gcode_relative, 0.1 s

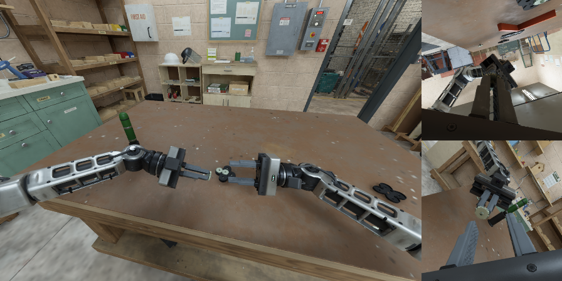R 415 -36 135, 1 100 0, 38 0 92, 40. L 413 47 119, 0 -97 -25, 87 -13 48, 7. Base. Camera 128 7 445, 82 6 -57, 8 -100 0

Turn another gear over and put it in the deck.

T2 G91 G1 X-0.2 Y-8.2 Z3.5 A-3.7 B-0.1 C0.0 S0.5
